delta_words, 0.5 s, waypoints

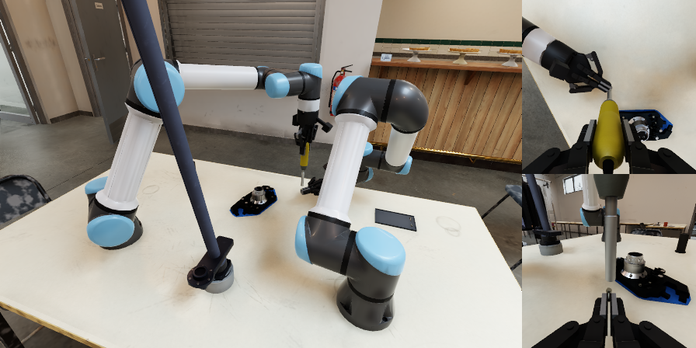R 196 611 976, -94 15 -30, -30 0 95, 2. L 172 416 970, 2 100 1, -63 2 -77, 29. Camera 682, 0 48 88, 100 -1 0

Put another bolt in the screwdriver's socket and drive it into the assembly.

R right 0 close 1 L left 1 down 14 near 4 close 9
